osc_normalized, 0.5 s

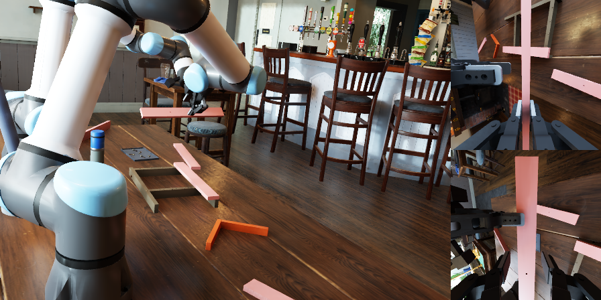R 542 173 995, -1 70 -71, -1 -71 -70, 50. L 599 227 978, 0 -71 -71, 0 71 -71, 10. Camera -118 -1096 1239, 52 81 -27, 85 -52 10

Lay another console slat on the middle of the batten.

[0.001, 0.021, -0.022, 0.000, 0.000, 0.000, -0.17, 0.000, 0.000, 0.000, 0.000, 0.000, 0.000, 0.99]
